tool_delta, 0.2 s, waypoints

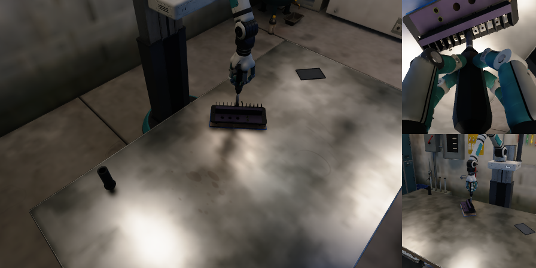R 168 763 957, 0 100 1, -19 -1 98, 27, tips 0 -20 146, 20 -6 146, 13 18 146, -13 18 147, -19 -6 146. Base. Camera 973, -1 76 65, 100 1 0

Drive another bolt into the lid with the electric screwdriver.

R500498498500500500485t503519489i468519473m480468473r527476476l522503488 B500500500
